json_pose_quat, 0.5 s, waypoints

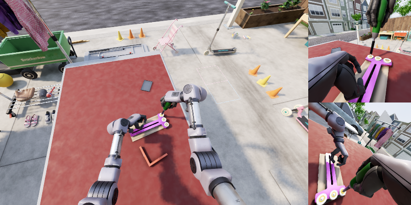R 631 -80 941, 4 18 -98, 33 93 19, 23, tips 15 28 124, 22 65 125, 5 67 125, -12 43 56, -28 40 51. L 569 68 801, -7 -54 -84, -94 32 -13, 5, tips 16 -32 108, 22 -60 109, 5 -44 74, -11 -40 66, -27 -38 59. Base. Head 0 58. Camera 229 0 1627, 53 0 -85, 0 -100 0
{"right": {"position": [0.631, -0.080, 0.941], "rotation": [0.006, 0.168, 0.981, 0.094], "gripper": 0.023, "thumb": [0.015, 0.028, 0.124], "index": [0.022, 0.065, 0.125], "middle": [0.005, 0.067, 0.125], "ring": [-0.012, 0.043, 0.056], "little": [-0.028, 0.040, 0.051]}, "left": {"position": [0.569, 0.068, 0.801], "rotation": [0.189, 0.542, -0.791, 0.213], "gripper": 0.005, "thumb": [0.016, -0.032, 0.108], "index": [0.022, -0.060, 0.109], "middle": [0.005, -0.044, 0.074], "ring": [-0.011, -0.040, 0.066], "little": [-0.027, -0.038, 0.059]}, "base": [0.000, 0.000, 0.000], "head": [-0.001, 1.012]}

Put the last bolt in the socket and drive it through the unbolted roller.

{"right": {"position": [0.630, -0.081, 0.938], "rotation": [0.009, 0.168, 0.980, 0.103], "gripper": 0.008, "thumb": [0.020, 0.059, 0.111], "index": [0.021, 0.048, 0.119], "middle": [0.005, 0.052, 0.119], "ring": [-0.012, 0.042, 0.056]}, "left": {"index": [0.022, -0.060, 0.110]}, "head": [0.001, 1.012]}
